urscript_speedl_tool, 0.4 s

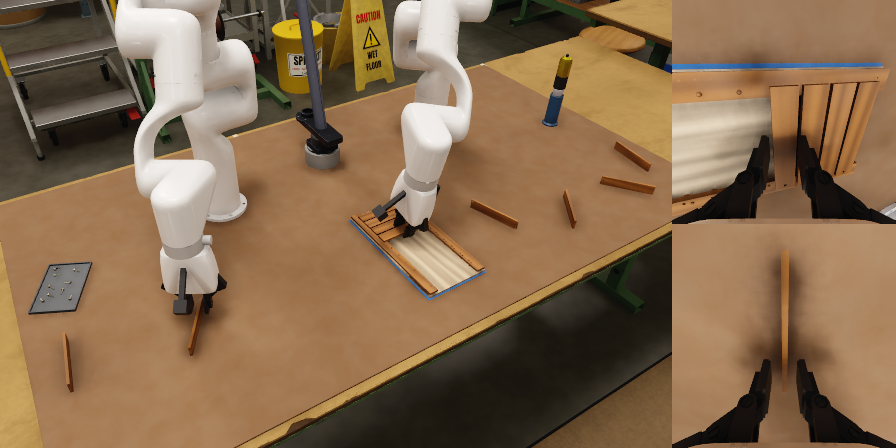R -287 857 798, 0 100 0, -100 0 -1, 27. L 159 860 1047, -13 98 18, -51 -22 83, 31. Camera 900, 0 64 77, 100 1 0

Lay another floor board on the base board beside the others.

speedl(in_tool([0.000, -0.001, 0.025, -0.02, 0.01, 0.00]), a=5) # right
rq_move(202) # right
speedl(in_tool([0.000, 0.000, 0.000, 0.00, 0.00, 0.00]), a=5) # left
rq_move(165) # left
